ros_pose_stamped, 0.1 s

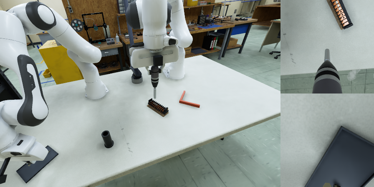R 566 -649 834, -3 6 -100, -36 -93 -5, 3. L 507 -45 1098, 0 0 -100, 9 100 0, 35. Camera 993 -254 1360, -78 21 -59, 31 95 -7
right_pose: {position: {x: 0.5661, y: -0.6487, z: 0.8343}, orientation: {x: -0.983, y: 0.182, z: 0.019, w: 0.027}}
right_gripper: {position: 0.0028}
left_pose: {position: {x: 0.5072, y: -0.0450, z: 1.0976}, orientation: {x: 0.046, y: 0.999, z: 0.000, w: 0.002}}
left_gripper: {position: 0.0354}

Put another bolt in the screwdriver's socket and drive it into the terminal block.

right_pose: {position: {x: 0.5633, y: -0.6146, z: 0.8626}, orientation: {x: -0.949, y: 0.308, z: 0.038, w: 0.060}}
right_gripper: {position: 0.0001}
left_pose: {position: {x: 0.5070, y: -0.0447, z: 1.0989}, orientation: {x: 0.046, y: 0.999, z: -0.001, w: 0.003}}
left_gripper: {position: 0.0004}
